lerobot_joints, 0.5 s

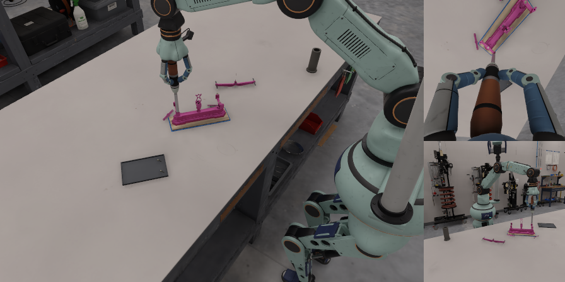R joints -16 41 59 -2 70 -137, 600 179 227, 2 2 -100, -90 44 -1, 22, tips 0 -25 145, 15 7 144, -14 6 144. Torso joints 253. Base. Camera -13 787 836, 42 -55 -73, -80 -60 -1
{"j1.pos": -16.4, "j2.pos": 40.9, "j3.pos": 58.8, "j4.pos": -2.0, "j5.pos": 70.2, "j6.pos": -136.9, "grip.pos": 16, "thumb_x.pos": 0.0, "thumb_y.pos": -25.1, "thumb_z.pos": 145.0, "index_x.pos": 14.8, "index_y.pos": 6.8, "index_z.pos": 143.7, "middle_x.pos": -14.3, "middle_y.pos": 6.4, "middle_z.pos": 143.6, "t1.pos": 253.0, "forward.pos": 0.0, "left.pos": 0.0, "turn_left.pos": 0.0}

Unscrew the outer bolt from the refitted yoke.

{"j1.pos": -16.4, "j2.pos": 40.8, "j3.pos": 57.9, "j4.pos": -1.8, "j5.pos": 71.2, "j6.pos": -129.2, "grip.pos": 5, "thumb_x.pos": -1.0, "thumb_y.pos": 4.9, "thumb_z.pos": 128.0, "index_x.pos": -4.2, "index_y.pos": -9.0, "index_z.pos": 128.8, "middle_x.pos": 8.7, "middle_y.pos": -16.6, "middle_z.pos": 122.6, "t1.pos": 253.1, "forward.pos": 0.0, "left.pos": 0.0, "turn_left.pos": 0.0}
